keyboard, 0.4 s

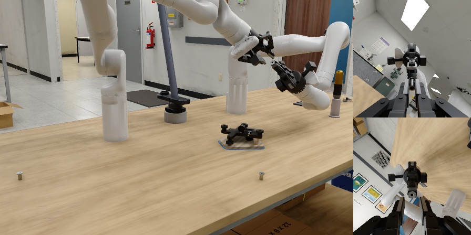R 292 112 1194, 69 50 53, -71 61 35, 26. L 347 152 1236, -68 -51 -53, -15 -61 78, 9. Camera 1189, 0 26 97, 100 0 0

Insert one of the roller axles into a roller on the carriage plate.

L> a1 r2 s1 x9
